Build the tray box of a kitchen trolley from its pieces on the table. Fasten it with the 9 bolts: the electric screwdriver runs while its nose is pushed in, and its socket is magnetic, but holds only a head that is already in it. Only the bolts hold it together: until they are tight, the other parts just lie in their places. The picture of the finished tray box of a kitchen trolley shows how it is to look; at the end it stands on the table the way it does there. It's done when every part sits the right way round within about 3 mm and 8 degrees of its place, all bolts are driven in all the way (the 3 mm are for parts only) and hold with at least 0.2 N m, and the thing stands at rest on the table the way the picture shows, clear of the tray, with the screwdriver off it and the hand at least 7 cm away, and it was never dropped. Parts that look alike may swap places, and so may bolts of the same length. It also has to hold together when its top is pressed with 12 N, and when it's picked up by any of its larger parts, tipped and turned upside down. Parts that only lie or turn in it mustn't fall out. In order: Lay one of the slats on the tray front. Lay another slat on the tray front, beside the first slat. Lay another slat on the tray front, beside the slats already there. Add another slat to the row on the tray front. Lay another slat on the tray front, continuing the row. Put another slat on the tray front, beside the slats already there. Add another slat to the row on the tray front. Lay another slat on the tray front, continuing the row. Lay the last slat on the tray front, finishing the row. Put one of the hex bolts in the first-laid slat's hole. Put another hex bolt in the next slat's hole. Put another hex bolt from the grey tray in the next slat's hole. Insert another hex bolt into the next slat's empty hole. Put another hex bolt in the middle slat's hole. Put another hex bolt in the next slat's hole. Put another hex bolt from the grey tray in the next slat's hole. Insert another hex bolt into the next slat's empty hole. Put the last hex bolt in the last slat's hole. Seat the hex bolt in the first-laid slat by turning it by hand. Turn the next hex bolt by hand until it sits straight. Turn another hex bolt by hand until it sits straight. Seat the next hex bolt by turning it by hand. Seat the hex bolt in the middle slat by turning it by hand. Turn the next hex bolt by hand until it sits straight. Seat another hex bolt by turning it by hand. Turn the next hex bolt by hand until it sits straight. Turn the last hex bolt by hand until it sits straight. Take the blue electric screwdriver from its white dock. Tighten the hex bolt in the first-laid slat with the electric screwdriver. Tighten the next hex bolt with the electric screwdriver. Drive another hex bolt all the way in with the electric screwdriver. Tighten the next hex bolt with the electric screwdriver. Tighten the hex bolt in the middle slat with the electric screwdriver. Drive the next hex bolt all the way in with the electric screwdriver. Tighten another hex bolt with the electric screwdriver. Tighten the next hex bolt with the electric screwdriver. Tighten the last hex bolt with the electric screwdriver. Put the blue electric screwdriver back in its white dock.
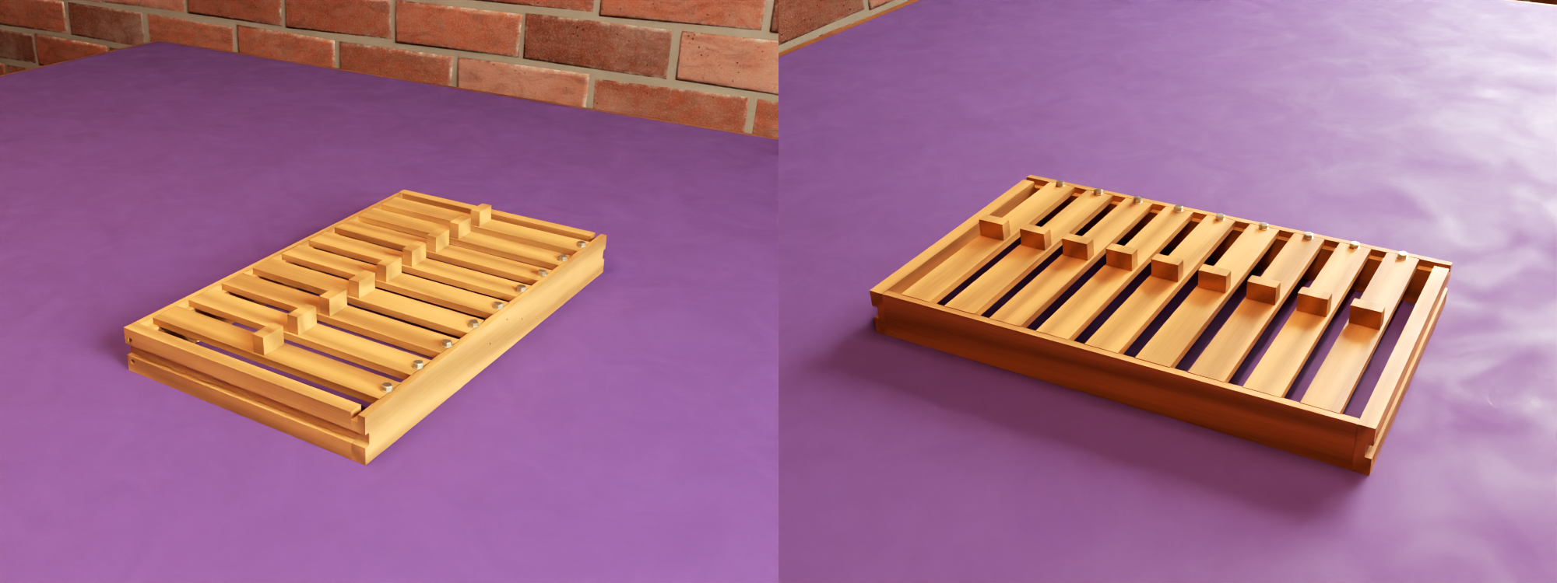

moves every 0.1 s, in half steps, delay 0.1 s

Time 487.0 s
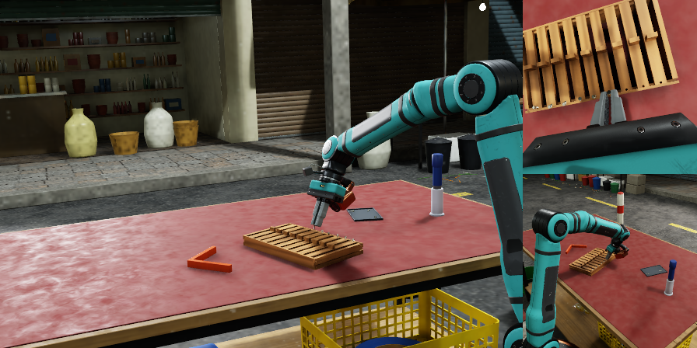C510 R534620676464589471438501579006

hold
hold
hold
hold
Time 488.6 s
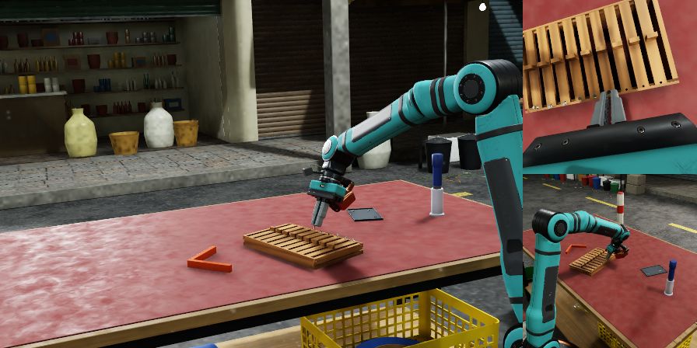C510 R534620676464589471438501579006

hold
hold
hold
hold
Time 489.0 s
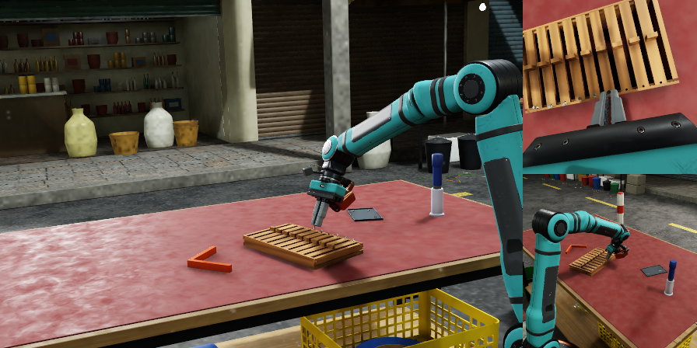C510 R534620676464589471438501579006

hold
hold
hold
hold
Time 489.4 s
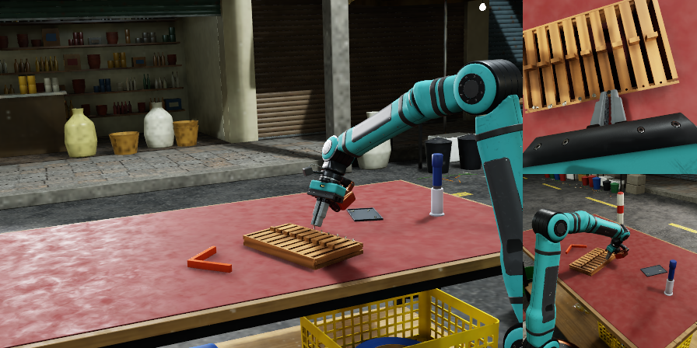C510 R534620676464589471438501579006

hold
R501500498
R503504500
R503506500
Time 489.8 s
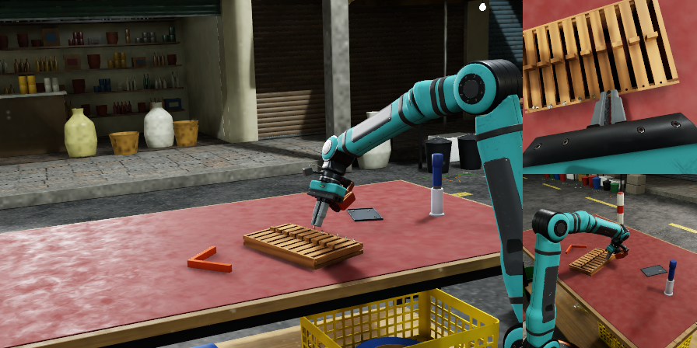C510 R534620676464589471438501579006

R502506501
R502504501
R500504500
R501504498
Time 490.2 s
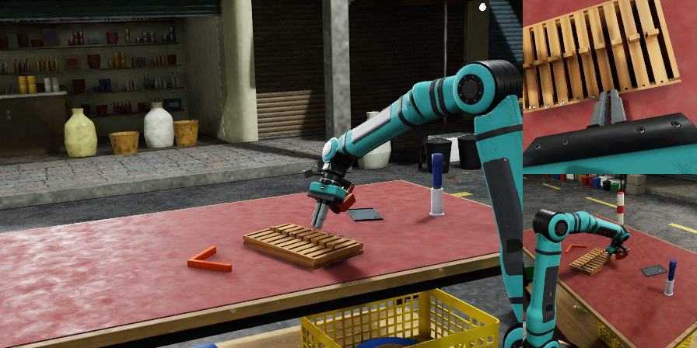C510 R535622676464589471438501579006

R500504497
hold
hold
hold
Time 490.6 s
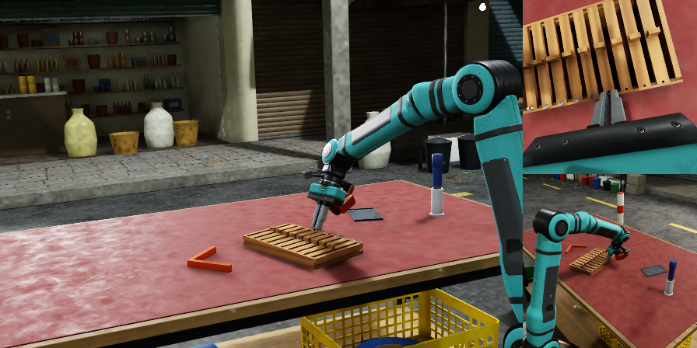C510 R534623676464589471438501579006

hold
hold
hold
hold
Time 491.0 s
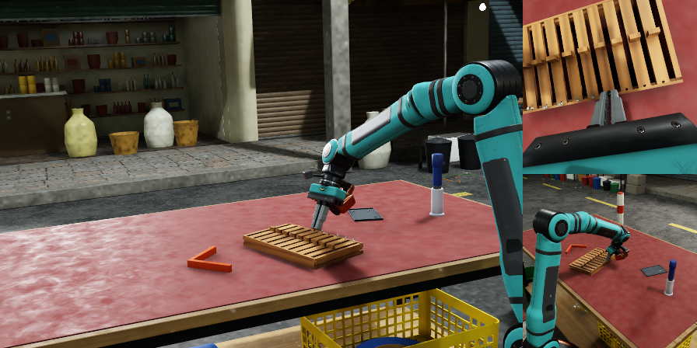C510 R534623676464589471438501579006

hold
hold
hold
hold
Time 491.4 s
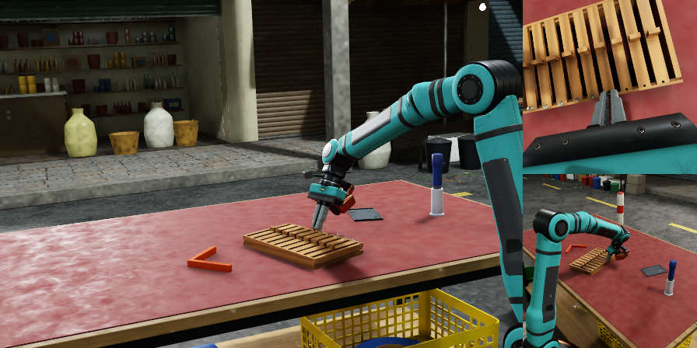C510 R534623676464589471438501579006

hold
hold
hold
hold
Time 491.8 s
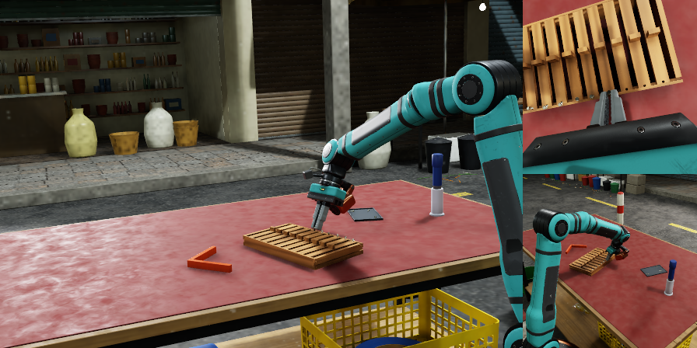C510 R534623676464589471438501579006

hold
hold
hold
hold
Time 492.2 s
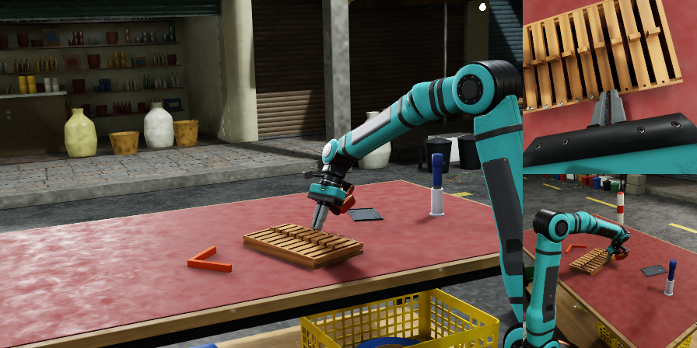C510 R534623676464589471438501579006

hold
hold
hold
hold
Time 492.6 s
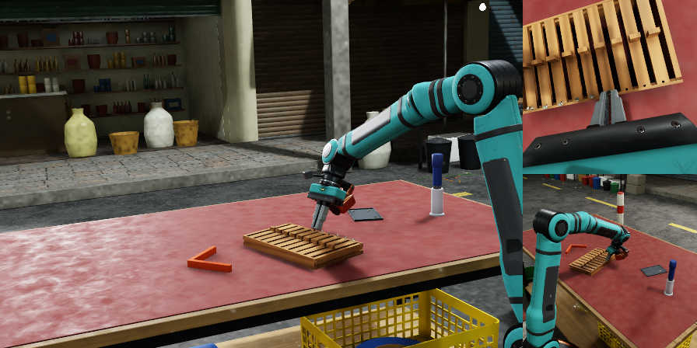C510 R534623676464589471438501579006

hold
hold
hold
hold
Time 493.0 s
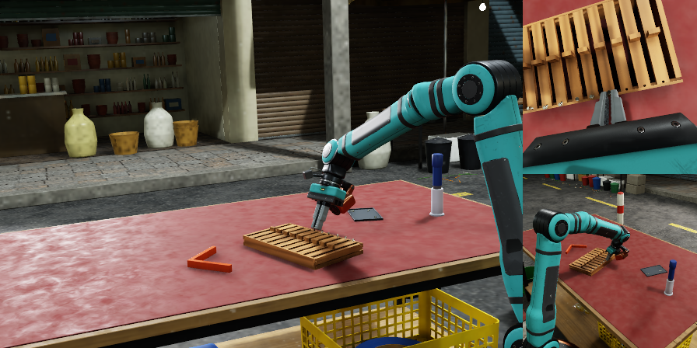C510 R534623676464589471438501579006

hold
hold
hold
hold
